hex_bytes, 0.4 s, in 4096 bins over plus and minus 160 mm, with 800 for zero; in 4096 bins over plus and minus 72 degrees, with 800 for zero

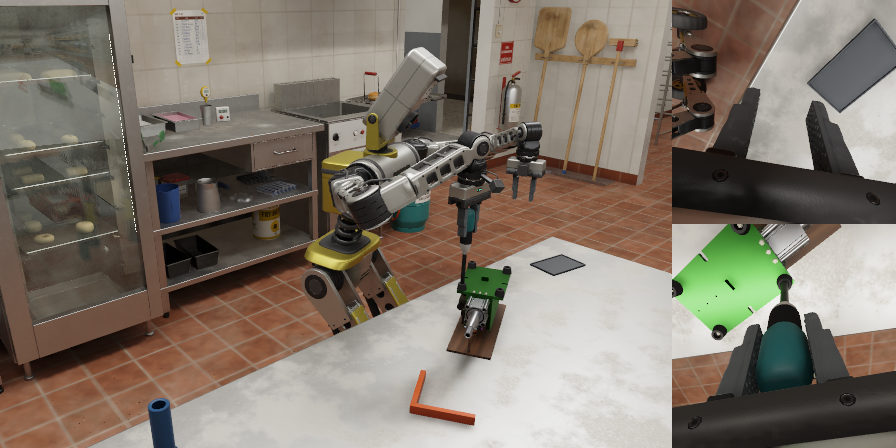R 317 523 1340, 0 100 0, -72 0 -69, 34. L 596 588 1797, 0 100 -1, 86 0 -51, 40. Base. Camera 798, 0 35 94, 100 1 0

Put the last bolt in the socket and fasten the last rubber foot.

800800800800800800C5D800800800800800800A2B800800800
